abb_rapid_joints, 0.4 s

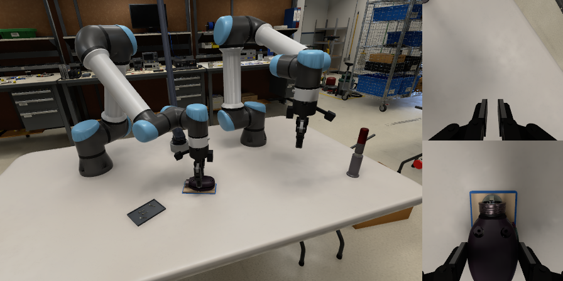R joints 40 20 113 133 92 152, 387 19 53, 2 -2 -100, -93 37 -2, 64. L joints -9 -3 111 108 90 41, 527 357 224, 0 0 -100, 77 -64 0, 14. Camera 1144 -149 581, -87 25 -43, 30 95 -4
T_ROB_R: MoveAbsJ [39.8,20.2,113.2,133.5,91.6,151.5], vmax, fine, tool0;
T_ROB_R: g_MoveTo 63.7;
T_ROB_L: MoveAbsJ [-8.8,-2.6,110.9,108.2,90.2,41.4], vmax, fine, tool0;
T_ROB_L: g_MoveTo 14.0;

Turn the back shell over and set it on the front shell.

T_ROB_R: MoveAbsJ [39.8,20.3,113.3,133.8,91.4,151.6], vmax, fine, tool0;
T_ROB_R: g_MoveTo 54.2;
